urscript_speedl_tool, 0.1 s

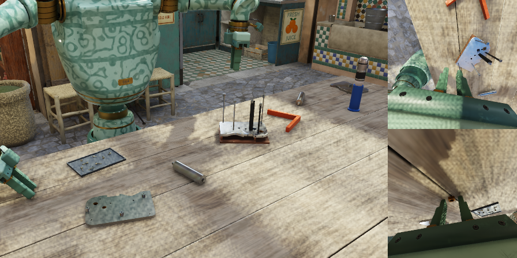R -424 537 787, 55 82 16, -27 0 96, 28. L 145 330 1246, -5 100 -4, 24 -3 -97, 19. Base. Camera 553, 0 42 91, 100 0 0

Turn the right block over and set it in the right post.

speedl(in_tool([-0.003, 0.006, -0.010, 0.00, 0.00, 0.00]), a=5) # right
rq_move(190) # right
speedl(in_tool([0.000, 0.000, 0.000, 0.00, 0.00, 0.00]), a=5) # left
rq_move(210) # left
set_base([0.000, 0.000, 0.00])
